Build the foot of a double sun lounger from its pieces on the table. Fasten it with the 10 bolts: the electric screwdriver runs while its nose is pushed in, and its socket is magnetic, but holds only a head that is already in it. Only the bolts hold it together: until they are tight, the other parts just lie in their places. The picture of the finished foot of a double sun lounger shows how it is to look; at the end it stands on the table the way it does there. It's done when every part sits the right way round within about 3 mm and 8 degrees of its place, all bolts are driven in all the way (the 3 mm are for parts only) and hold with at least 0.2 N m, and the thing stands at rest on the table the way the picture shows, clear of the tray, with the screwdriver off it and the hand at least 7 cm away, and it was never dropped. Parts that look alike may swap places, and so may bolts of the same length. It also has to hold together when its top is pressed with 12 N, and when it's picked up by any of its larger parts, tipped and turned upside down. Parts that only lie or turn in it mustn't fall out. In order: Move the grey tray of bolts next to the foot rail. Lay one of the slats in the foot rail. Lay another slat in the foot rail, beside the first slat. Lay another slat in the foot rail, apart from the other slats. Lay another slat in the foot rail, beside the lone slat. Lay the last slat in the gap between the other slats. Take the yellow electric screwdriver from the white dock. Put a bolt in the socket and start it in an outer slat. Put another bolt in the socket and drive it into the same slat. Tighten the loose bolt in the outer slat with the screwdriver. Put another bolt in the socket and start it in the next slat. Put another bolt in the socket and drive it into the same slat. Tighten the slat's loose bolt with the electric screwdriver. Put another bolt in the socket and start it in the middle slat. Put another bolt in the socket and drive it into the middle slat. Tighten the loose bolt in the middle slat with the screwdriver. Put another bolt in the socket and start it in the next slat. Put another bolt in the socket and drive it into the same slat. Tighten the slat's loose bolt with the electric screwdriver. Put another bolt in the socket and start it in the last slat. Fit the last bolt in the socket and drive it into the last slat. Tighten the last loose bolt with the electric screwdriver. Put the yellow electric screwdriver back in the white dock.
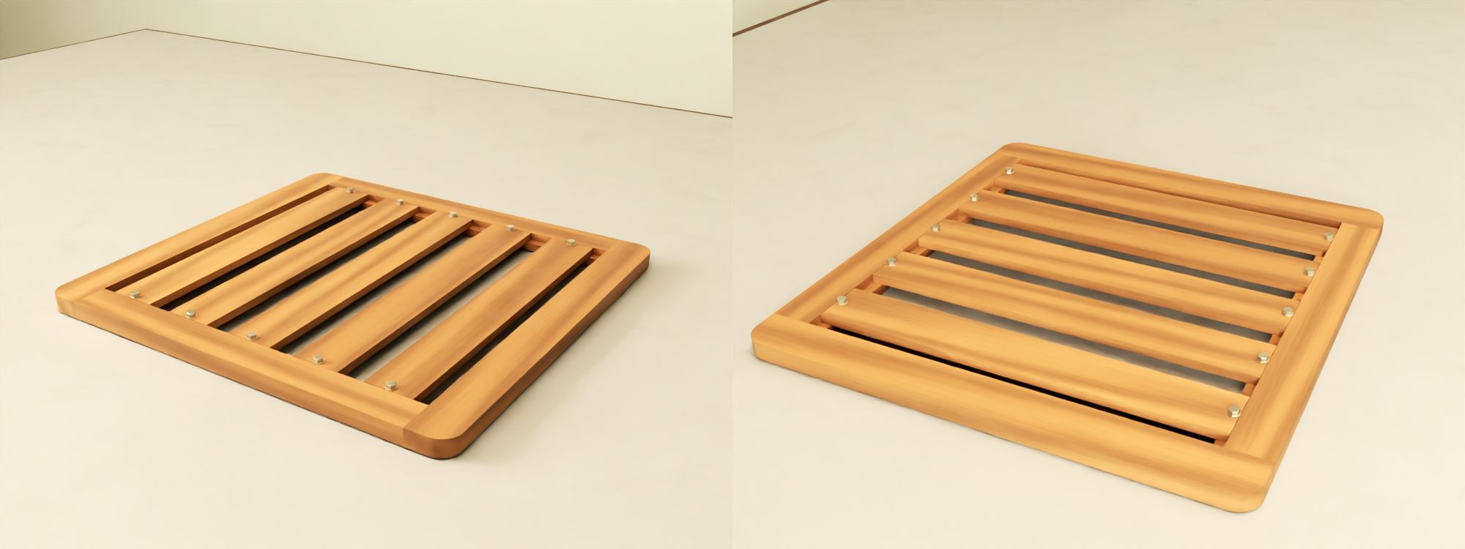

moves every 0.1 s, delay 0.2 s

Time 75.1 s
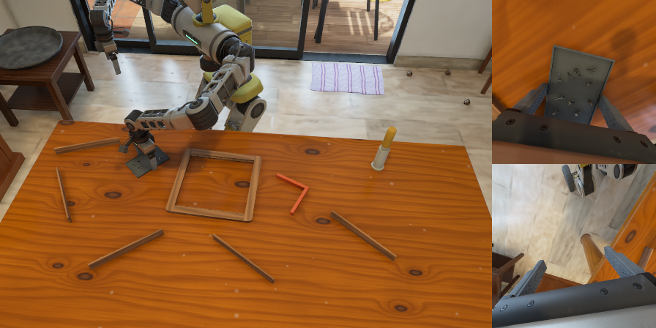C550 R358748597500600500551500414110e360694669 L402791500500600499432500574096e465708478

hold
hold
hold
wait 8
L500503501501500500514
hold
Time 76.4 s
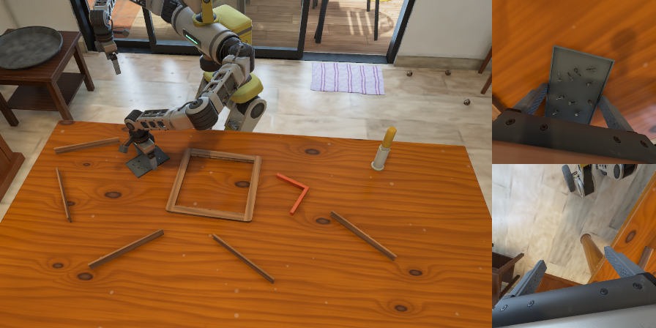C550 R358748597500600500551500414110e360694669 L402791500499600499432500574096e465708478

hold
hold
hold
L500498500
L500493500
L501483498
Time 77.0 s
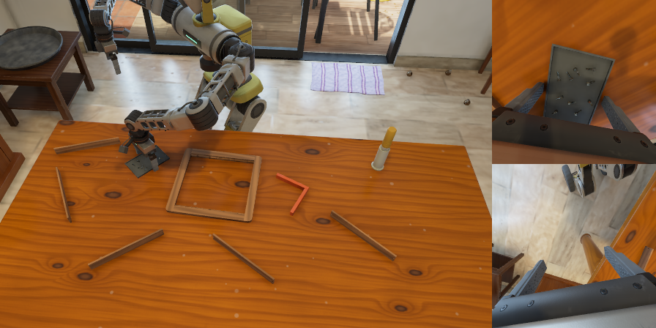C550 R358748597500600500551500414110e360694669 L402791500500600500432500574110e465708478

L503476496499498500500e506484497
L508476489499493499500
L516480480498488498500
L525487469497482497500
L531493461496476497460
